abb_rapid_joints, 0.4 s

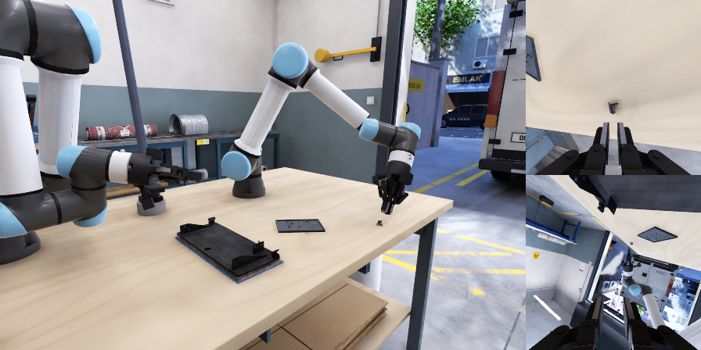R joints 10 26 149 250 42 -30, 407 -43 212, 52 84 -17, -83 45 -32, 24. L joints -35 28 100 112 63 -60, 643 534 61, 5 -52 -85, 36 81 -47, 10. Camera 1067 -408 379, -72 66 -22, 67 74 0
T_ROB_R: MoveAbsJ [9.7,25.9,148.5,249.9,42.1,-29.7], vmax, fine, tool0;
T_ROB_R: g_MoveTo 23.8;
T_ROB_L: MoveAbsJ [-35.3,28.2,100.2,111.6,63.0,-59.7], vmax, fine, tool0;
T_ROB_L: g_MoveTo 10.0;

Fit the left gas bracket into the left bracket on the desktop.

T_ROB_L: MoveAbsJ [-34.9,28.6,100.6,112.6,62.8,-59.2], vmax, fine, tool0;
